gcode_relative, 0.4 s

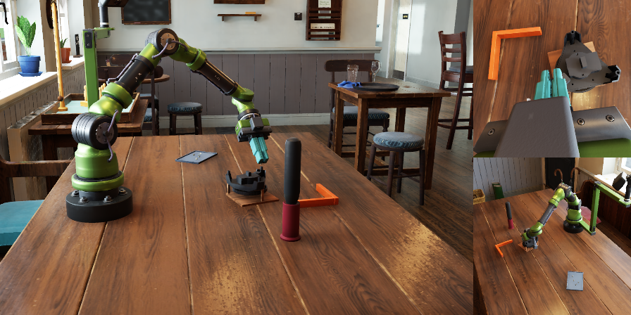R 451 105 104, 17 -68 -71, -97 -24 -1, 6. Camera 201 -1313 489, 12 96 -26, 99 -12 0

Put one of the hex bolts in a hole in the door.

G91 G1 X0.0 Y2.0 Z-4.4 A-5.9 B-0.5 C0.3 S5.3
